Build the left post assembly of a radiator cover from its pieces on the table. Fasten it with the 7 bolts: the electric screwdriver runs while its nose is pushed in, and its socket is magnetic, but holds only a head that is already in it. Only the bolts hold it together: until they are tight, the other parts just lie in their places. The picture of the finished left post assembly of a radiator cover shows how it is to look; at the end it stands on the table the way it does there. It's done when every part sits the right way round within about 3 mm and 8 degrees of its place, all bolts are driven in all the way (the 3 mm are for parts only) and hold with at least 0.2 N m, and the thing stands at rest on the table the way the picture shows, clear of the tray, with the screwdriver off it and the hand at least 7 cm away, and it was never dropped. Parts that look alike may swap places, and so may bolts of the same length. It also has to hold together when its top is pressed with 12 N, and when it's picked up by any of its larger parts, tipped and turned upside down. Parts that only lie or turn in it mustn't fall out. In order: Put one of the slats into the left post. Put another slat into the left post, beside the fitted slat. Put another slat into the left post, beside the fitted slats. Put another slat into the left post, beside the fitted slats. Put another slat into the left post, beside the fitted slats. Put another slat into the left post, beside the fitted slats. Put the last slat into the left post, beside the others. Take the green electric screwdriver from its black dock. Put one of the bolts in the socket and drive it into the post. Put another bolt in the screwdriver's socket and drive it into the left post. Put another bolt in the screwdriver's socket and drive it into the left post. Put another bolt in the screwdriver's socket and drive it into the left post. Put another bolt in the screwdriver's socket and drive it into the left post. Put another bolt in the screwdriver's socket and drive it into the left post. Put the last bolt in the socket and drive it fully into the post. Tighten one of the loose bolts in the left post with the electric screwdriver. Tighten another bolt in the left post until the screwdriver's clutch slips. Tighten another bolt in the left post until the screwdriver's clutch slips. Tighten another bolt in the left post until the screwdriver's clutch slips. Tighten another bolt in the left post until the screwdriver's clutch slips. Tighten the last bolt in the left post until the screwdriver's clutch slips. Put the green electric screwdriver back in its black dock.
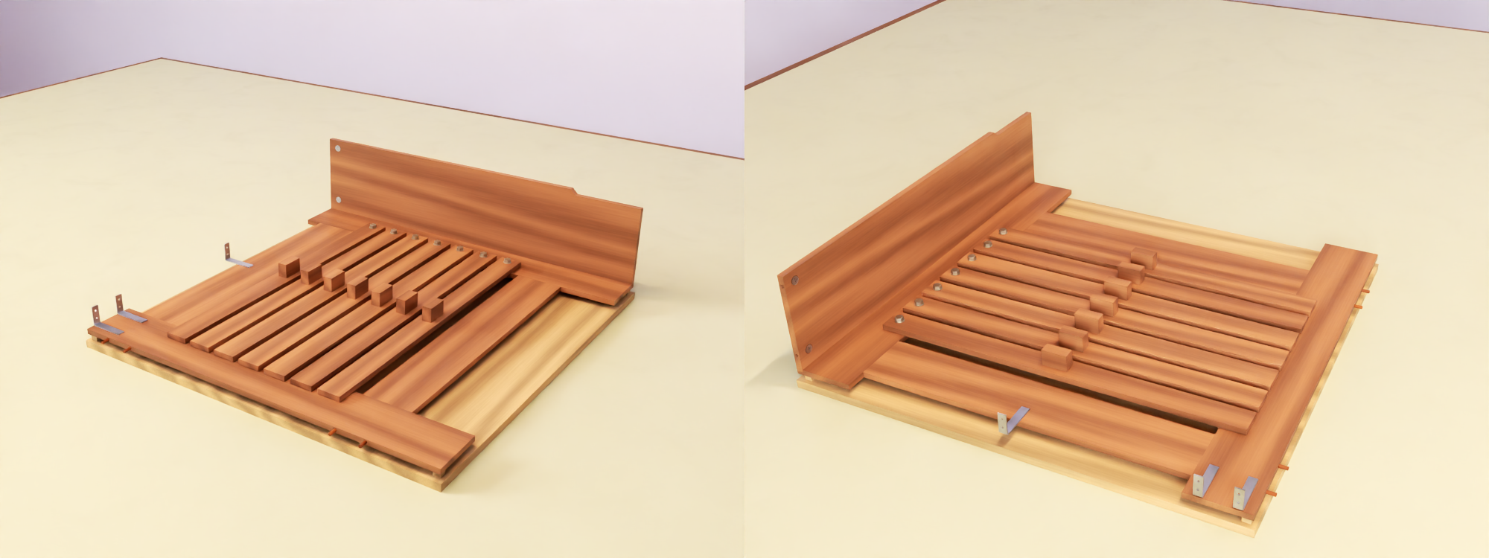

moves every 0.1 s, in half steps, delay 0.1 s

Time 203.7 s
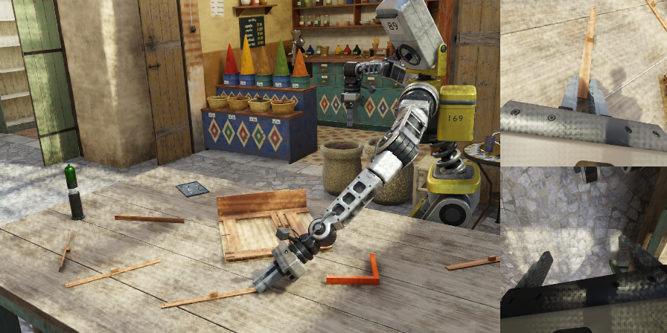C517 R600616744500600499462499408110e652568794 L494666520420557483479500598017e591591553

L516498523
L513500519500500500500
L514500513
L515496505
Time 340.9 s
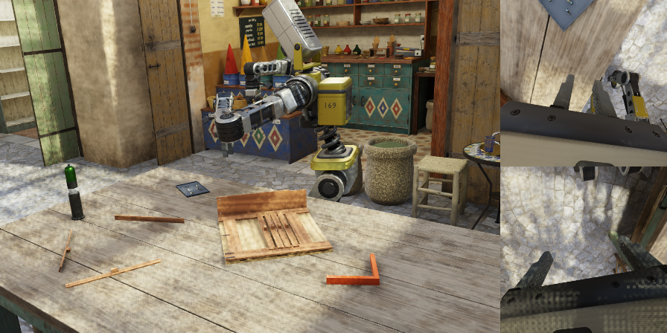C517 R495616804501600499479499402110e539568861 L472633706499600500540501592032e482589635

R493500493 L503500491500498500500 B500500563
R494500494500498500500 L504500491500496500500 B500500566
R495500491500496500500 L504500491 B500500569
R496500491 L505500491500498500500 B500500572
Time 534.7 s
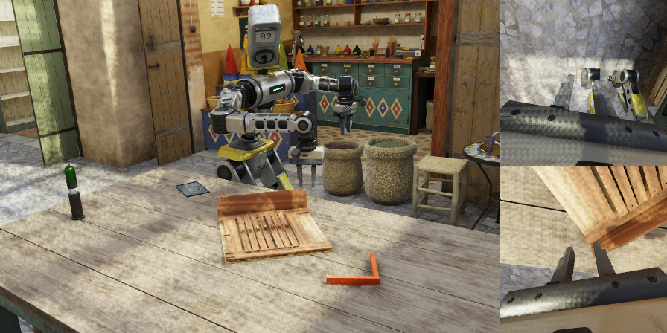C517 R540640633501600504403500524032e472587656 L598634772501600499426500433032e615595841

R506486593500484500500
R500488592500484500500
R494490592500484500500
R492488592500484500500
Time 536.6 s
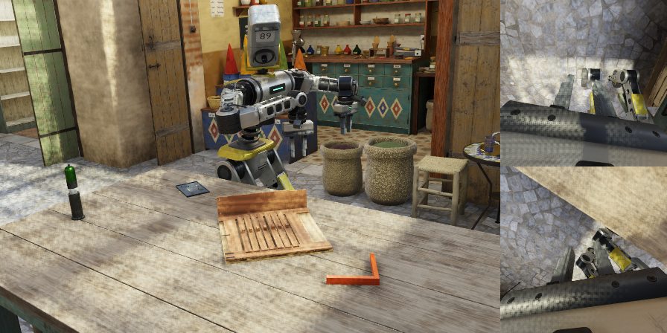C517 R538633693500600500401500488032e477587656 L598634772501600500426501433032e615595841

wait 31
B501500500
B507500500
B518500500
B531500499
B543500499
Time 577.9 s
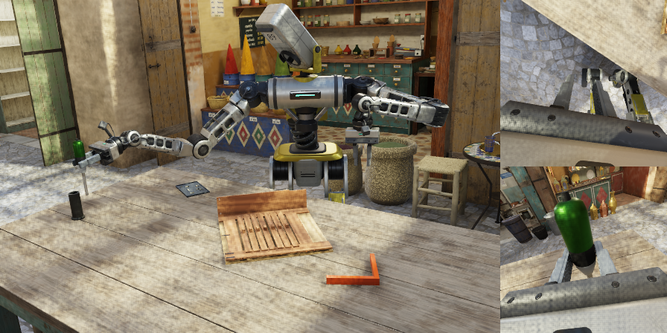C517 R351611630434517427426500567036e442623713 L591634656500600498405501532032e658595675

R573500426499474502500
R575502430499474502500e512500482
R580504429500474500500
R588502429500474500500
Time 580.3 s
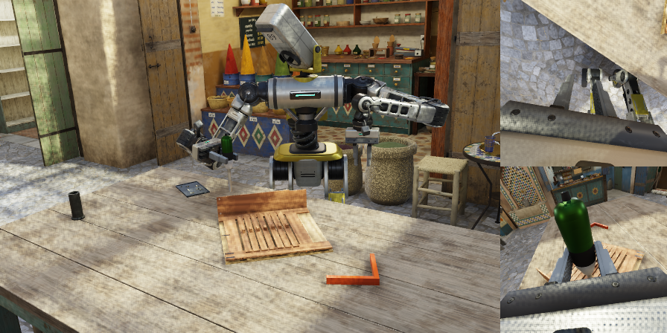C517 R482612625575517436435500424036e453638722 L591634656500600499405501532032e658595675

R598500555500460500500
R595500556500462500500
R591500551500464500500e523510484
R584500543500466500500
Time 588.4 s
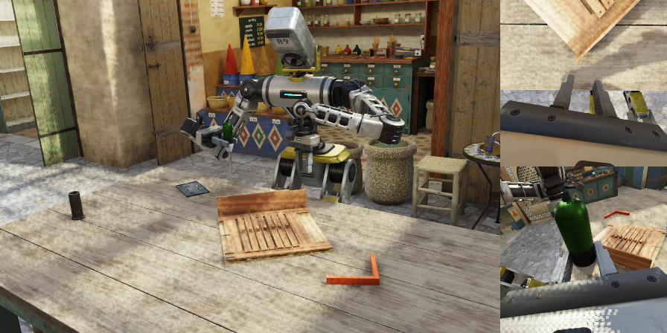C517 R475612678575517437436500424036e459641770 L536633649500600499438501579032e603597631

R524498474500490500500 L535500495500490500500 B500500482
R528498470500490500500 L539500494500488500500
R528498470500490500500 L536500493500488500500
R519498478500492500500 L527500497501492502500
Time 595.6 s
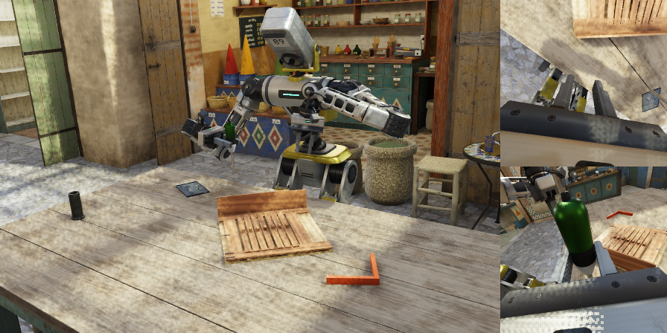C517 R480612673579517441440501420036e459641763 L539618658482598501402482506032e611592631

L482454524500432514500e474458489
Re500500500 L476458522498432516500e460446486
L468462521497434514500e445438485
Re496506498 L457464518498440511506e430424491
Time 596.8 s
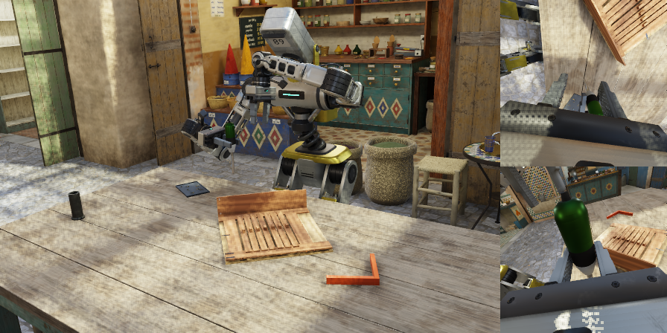C517 R480612673579517441440501420036e459641763 L500594672490599489433485427052e564556635

L417480518509492492500
L428480513508494495503
L440486510508496495500
L452488507507496496500
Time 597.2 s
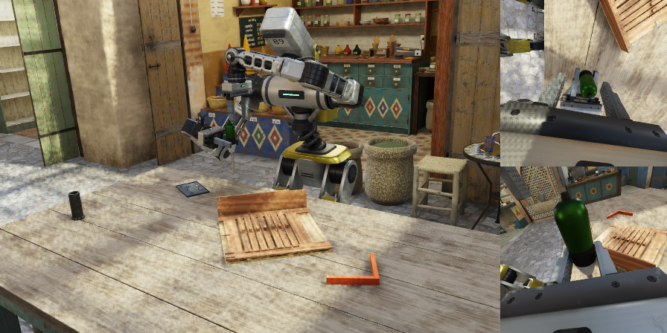C517 R480612673579517441440501420036e459641763 L482590676498600496437495422059e548551645

L466492506505498497500
L479496504502498499500
L491498501
hold
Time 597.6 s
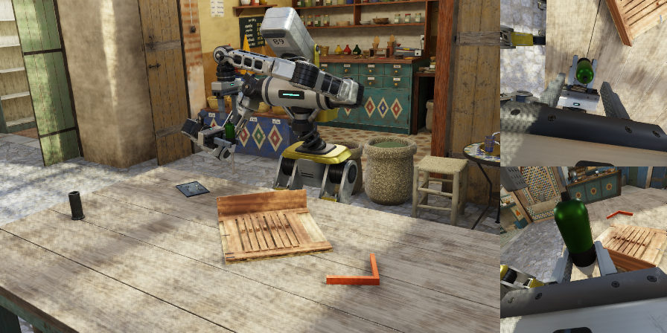C517 R480612673579517441440501420036e459641763 L476588677501600498439499421059e541551652

L500500500
hold
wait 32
L500502500
L499516498502500499500
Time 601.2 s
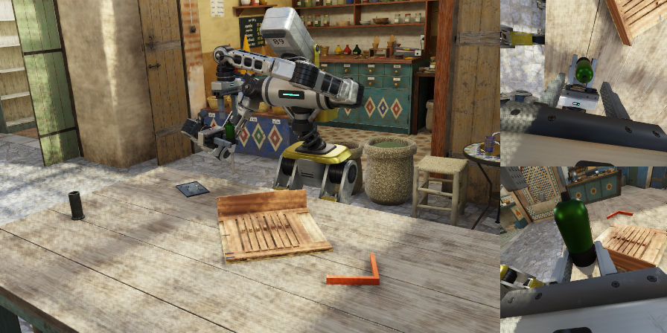C517 R480612673579517441440501420036e459641763 L476588677500600498439499421059e540551652

L501536497504498500500e502514489
L501546497504498500500
L500546500
L501548502
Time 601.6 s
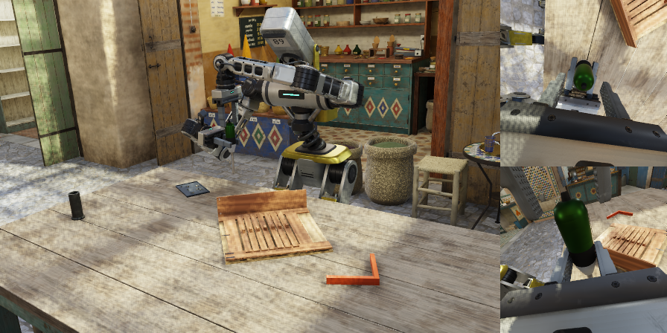C517 R480612673579517441440501420036e459641763 L476596676501600501439501420059e541554650

L503548501
L501538502
L500526500
L501514502
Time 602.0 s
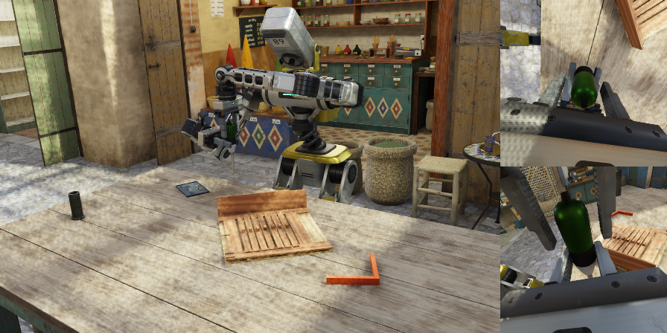C517 R480612673579517441440501420036e459641763 L476606677501600501439501420059e541560647

L500504500
L500500500
L500500500500500500460
L500500500500500500460
L500500500500500500460
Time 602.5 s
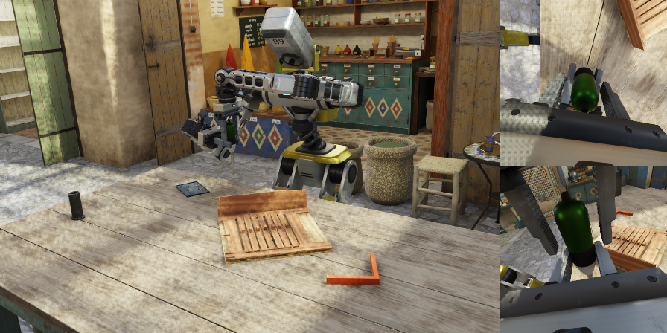C517 R480612673579517441440501420036e459641763 L476606677501600501439501420041e541561647

L501500502500500500490
L501500502500500500490
L501500502500500500490
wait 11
R499500498500500500515
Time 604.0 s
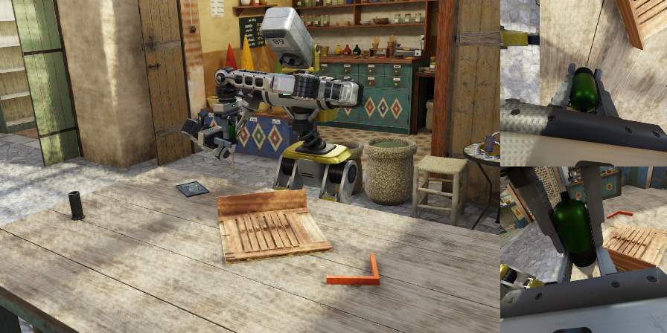C517 R480612674579517441440500420036e459641763 L476606677501600500439501420036e541560647

R499500498500500500510
hold
L499496498
R496500505500500500514
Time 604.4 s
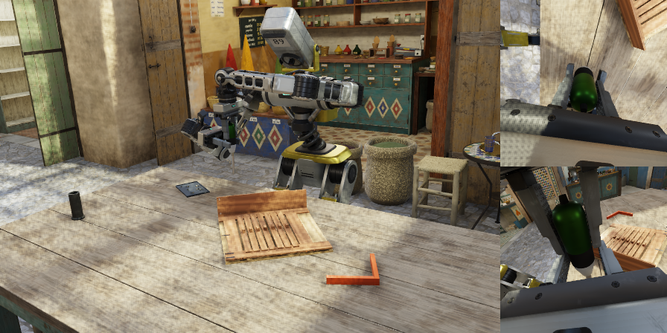C517 R480612673579517441440500420046e459640763 L476607677501600501439501420036e541561647

R485496514
R470494527
R454490539
R444488546
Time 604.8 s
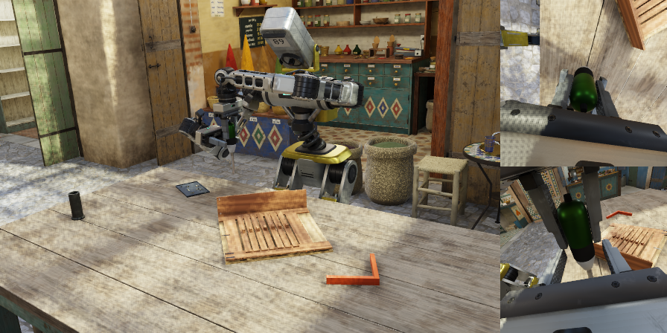C517 R476611676579517441440500420060e458640765 L476607677501600501439501420036e541561647

R443490541
R455492529
R476496515
R495498503
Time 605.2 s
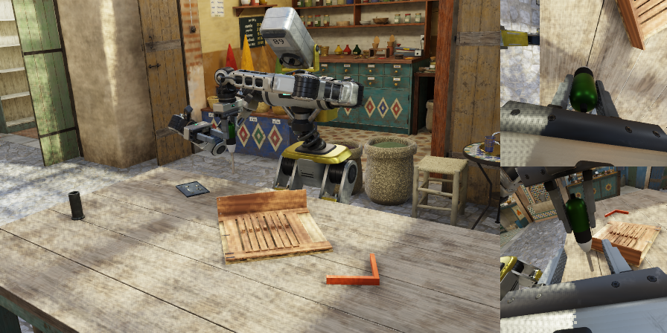C517 R464609685579517441440500420060e453636771 L476607677501600501439501420036e541561647

hold
hold
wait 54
R498502501
R492514510508490512500
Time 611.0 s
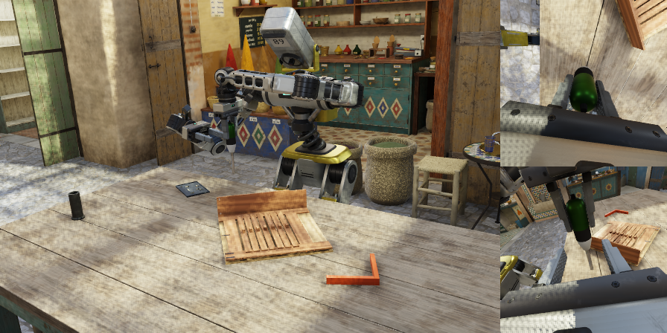C517 R464609685579517441440500420060e453636771 L476607677501600501439501420036e541561647

R482530521516476525500
R472546530521468536500e444444494
R464556540523462542500e434426505
R457558544521460548500e435416506
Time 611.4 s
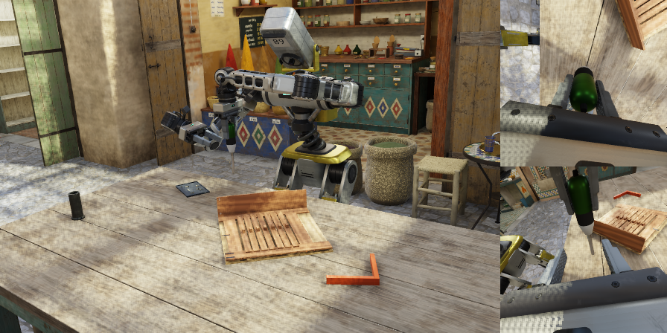C517 R460615689582536456453500412060e445629770 L476607677501600501439501420036e541561647

R455554541516458551500e446418501
R456554538512458552500e458426498
R453556535510460553500e468436502
R452554536504460554500e475442509
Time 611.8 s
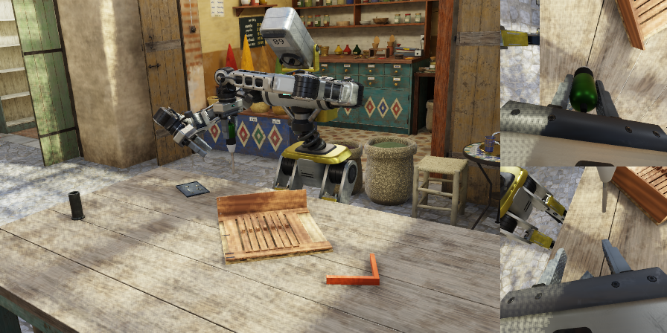C517 R451628698571569488483500401060e434612770 L476606677501600501439501420036e541561647

R450550537500458555500e480446517
R447548536496458553500
R448548534492460550500
R452546529488462548500
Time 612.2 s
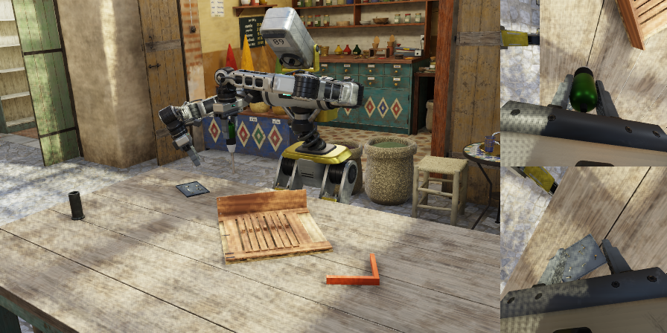C517 R438640707533594506519500402060e429601776 L476607677501600501439501420036e541561647

R459542524488466544500
R468532516488472534500
R477522508491480523500
R488512503493490512500
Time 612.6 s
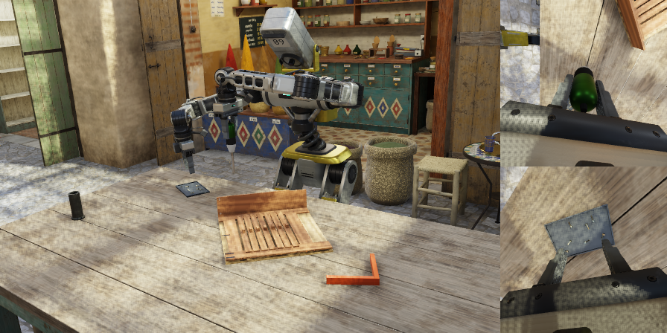C517 R430648712506600503540500408060e430599782 L476607677501600501439501420036e541561647

hold
R500500500
hold
hold
hold
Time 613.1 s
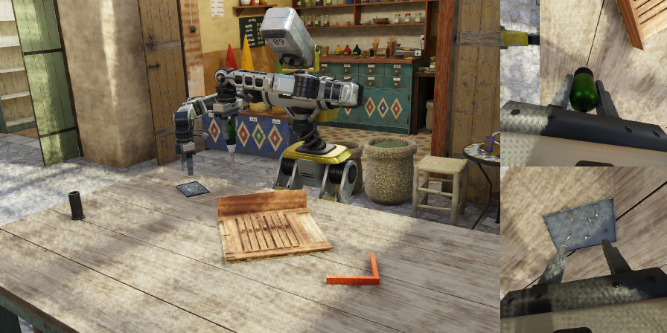C517 R428650712500600500544500410060e430599784 L476607677501600501439501420036e541561647

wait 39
R500502500500498500484
R504518495500494500500
R511538491500488500482
R516548487500482500500
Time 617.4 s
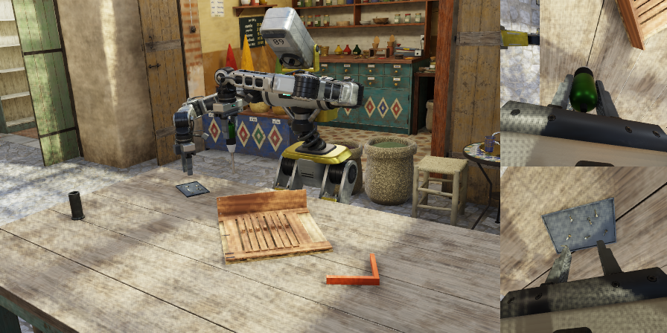C517 R429651712501600500546500411044e430600784 L476606677501600501439501420036e541561647

R517548486500482500490
R514540489501486502500
R509528492499488503500
R507516496
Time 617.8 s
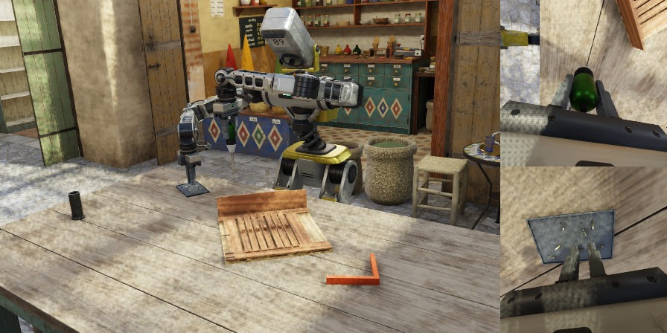C517 R432661709500600500556500417016e431604781 L476607677501600501439501420036e541561647

hold
hold
hold
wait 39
R501504502500506500497
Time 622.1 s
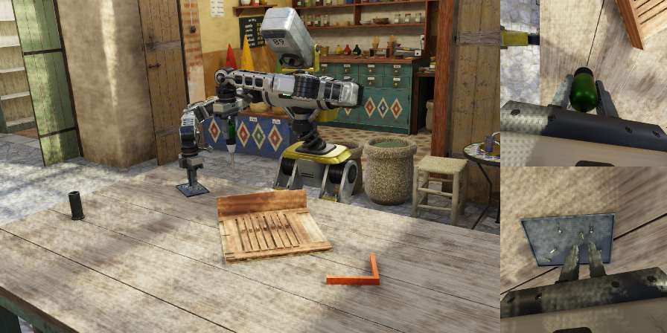C517 R433663708500600500559500419016e431605780 L476607677501600501439501420036e541561647

R505510504499518498507
R508514505499522498500
R505514504500518500500
R504514502500510500500
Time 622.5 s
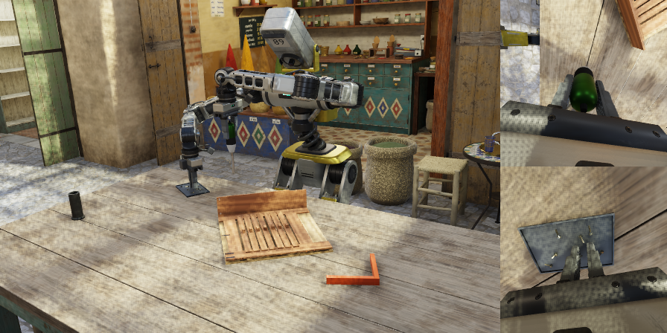C517 R434665709500600500550500413013e432605781 L476607677501600501439501420036e541561647

R501512502500504500500
R500508500
hold
hold
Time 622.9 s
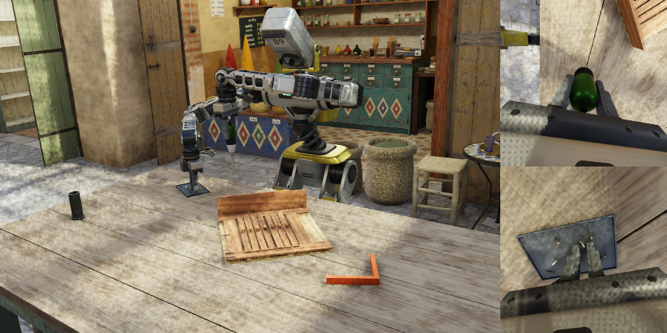C517 R434668709500600500546500411013e432606781 L476607677501600501439501420036e541561647

R500502500500500500494
hold
hold
hold
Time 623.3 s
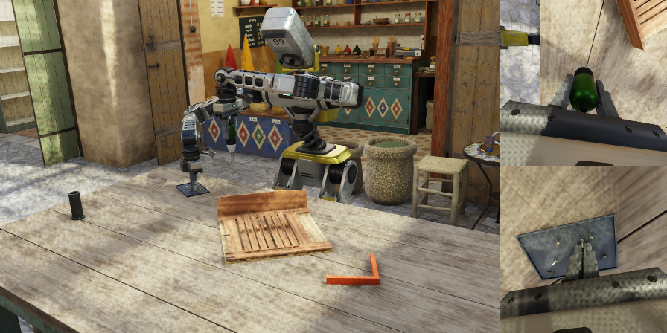C517 R434668709500600500546500411003e432606781 L476606677501600501439501420036e541561647

R502502499500500500495
hold
hold
hold
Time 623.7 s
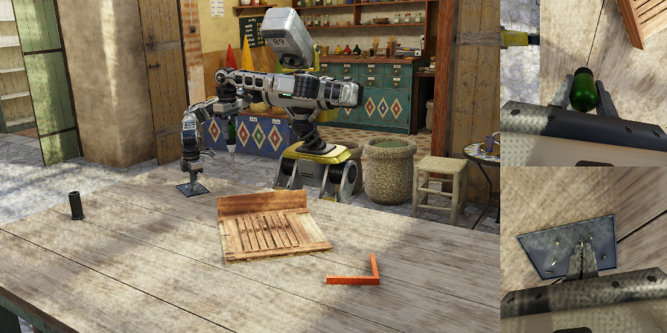C517 R434668709500600500545500411002e432606781 L476607677501600501439501420036e541561647

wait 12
R500498500
R498480504501502497500
R495464508503508493500 L498500504501500502500
R495468510507528481500 L484504515508500512500
R497482514511548469500 L466510529517500522500e503514491
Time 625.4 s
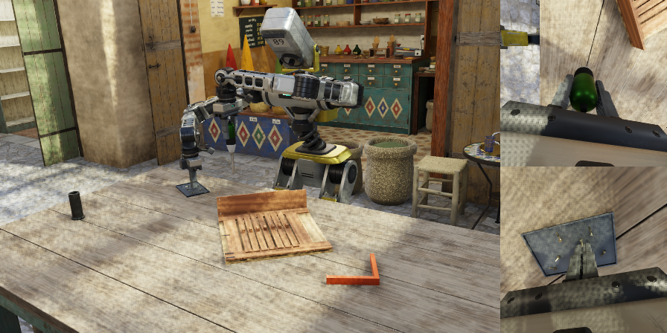C517 R434663710504600501541499409002e432604782 L475607677499600502439501420036e541562647

R496486512511556462500 L450514544523500533500
R496486512506556461500 L441516557528500539500
R495488510500556460500 L436516560531500544500
R492486510497556459500 L436514556532500546500
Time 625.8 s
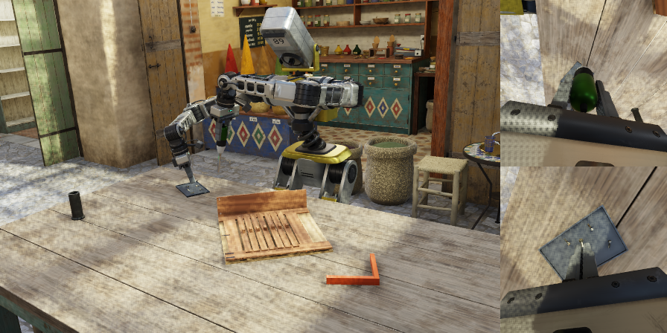C517 R433660713530596501505500400002e432604783 L466610686478596517439500420036e542567645

R491486508493558459500 L448514545524500534500
R492484505488558463500 L459518536516500521500e492532505
R489484505484556465500 L465526530
R488484503482550469500 L472534523
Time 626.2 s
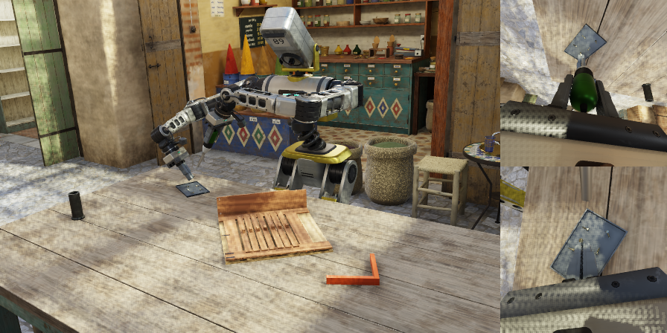C517 R431657714553582477461500408002e433602791 L454614696455583533440499420036e542578644

R491490501488530482500 L479532516
R496496500496510493500 L486526511501500502500
L493514507
R503500501500500500500
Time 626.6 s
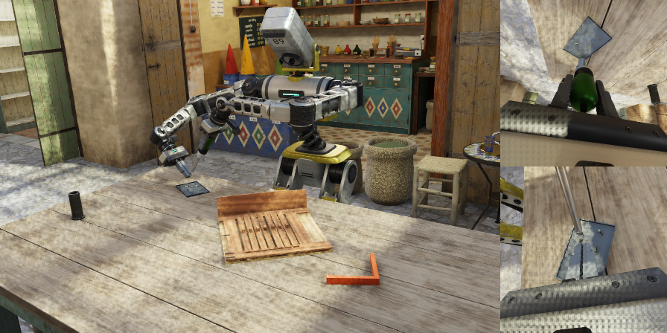C517 R429654715557571457440500420002e435599798 L449621700454582534439499420036e538582647

R503500501
hold
hold
hold
hold
hold
hold
R500500500
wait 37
L499496503
L498494504
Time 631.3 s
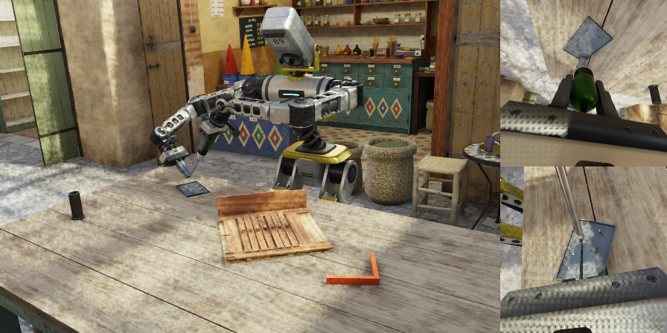C517 R429655715557571457440500420002e435599798 L448622701454582534439499420036e537582648

L499494503
hold
R500498500
hold
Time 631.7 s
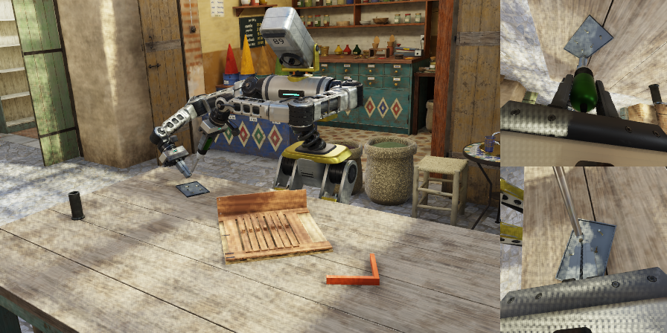C517 R429655715557571457440500420002e435599798 L448621701454582534439499420036e537582648

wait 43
L498500501
L497504502
L495506503
L495504503
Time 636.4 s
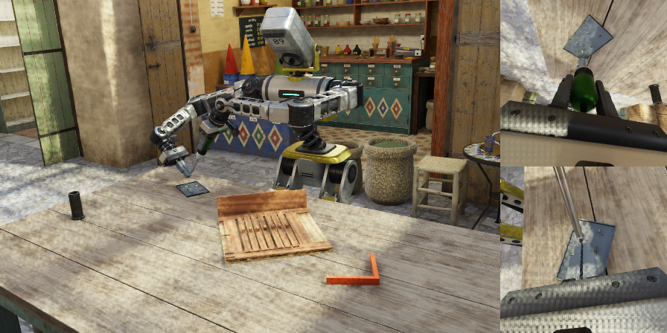C517 R429654715557571457440500420002e435599798 L448622701454582534439499420036e537582648

L497502502
L498502501
L498500504
L498498504
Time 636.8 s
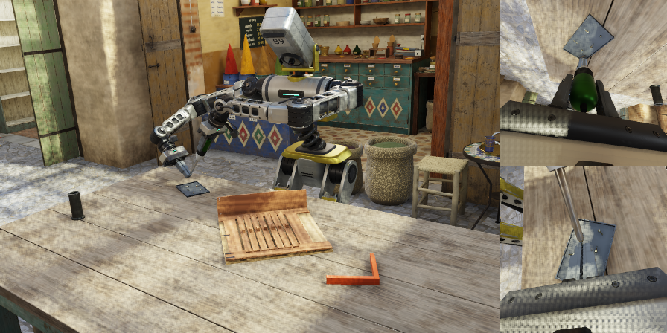C517 R429655715556571457440500420002e435599798 L447622702454582534439499421036e536583649

hold
L497498499
L499500498
L501504497
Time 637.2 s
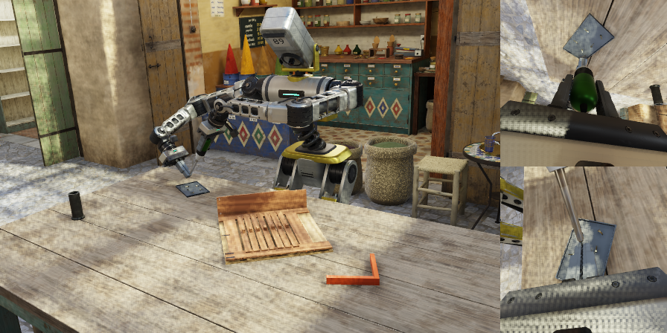C517 R429655715556571457440500420002e435599798 L447622702454582534439499421036e536583649

L504504500
L507502500
L507502503
L502500503
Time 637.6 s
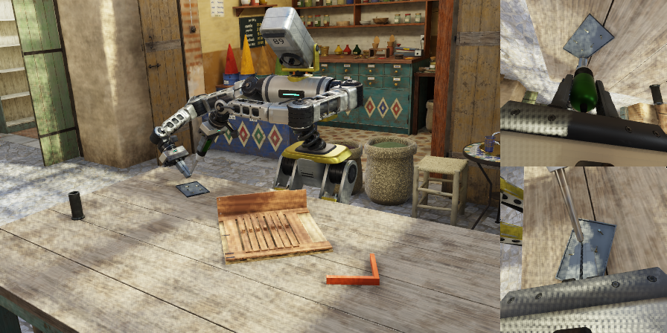C517 R429655715556571458440500420002e435599798 L447623702453581534440499420036e537583649

L499498506
L496496505
L497496502
L494498499
